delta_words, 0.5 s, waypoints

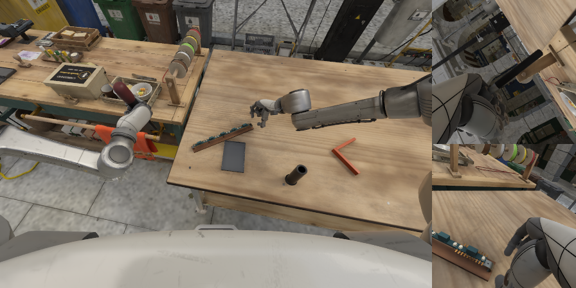R 186 642 525, -23 97 -11, -43 0 90, 21, tips 15 25 122, 17 77 123, 7 47 80, -11 44 71. L -291 427 433, -58 6 81, -81 8 -59, 0, tips 23 -67 113, 22 -45 68, 6 -43 69, -11 -40 63. Base. Head 0 58. Camera 679, 0 85 53, 100 0 0

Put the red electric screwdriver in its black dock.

R right 0 tipaway 0 close 1t500500500i500500500m500500499r500500500 L left 112 down 1 near 25 tipnear 4 ccw 5 tipleft 5t501495497i501496496m500494497r499494496 B500500500
